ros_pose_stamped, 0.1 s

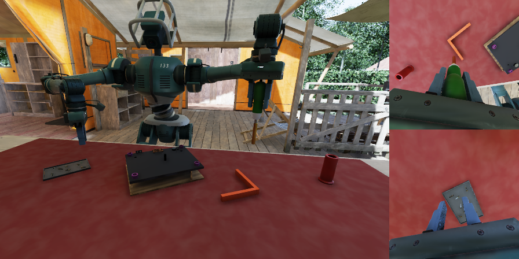R 453 -192 107, 0 0 -100, 86 52 1, 34. L 507 459 285, -1 0 -100, -42 -91 0, 34. Base. Camera 1073 328 370, -95 -11 -30, -12 99 2
right_pose: {position: {x: 0.4532, y: -0.1916, z: 0.1075}, orientation: {x: 0.491, y: 0.871, z: 0.003, w: 0.001}}
right_gripper: {position: 0.0338}
left_pose: {position: {x: 0.5073, y: 0.4591, z: 0.2850}, orientation: {x: -0.976, y: 0.216, z: 0.005, w: 0.001}}
left_gripper: {position: 0.0343}
base: {forward: 0.0000, left: 0.0000, turn_left: 0.000}

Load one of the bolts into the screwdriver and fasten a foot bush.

right_pose: {position: {x: 0.4525, y: -0.1913, z: 0.1078}, orientation: {x: 0.491, y: 0.871, z: 0.003, w: 0.001}}
left_pose: {position: {x: 0.5065, y: 0.4595, z: 0.2861}, orientation: {x: -0.976, y: 0.216, z: 0.004, w: 0.000}}
left_gripper: {position: 0.0000}
base: {forward: 0.0027, left: -0.0126, turn_left: 0.000}
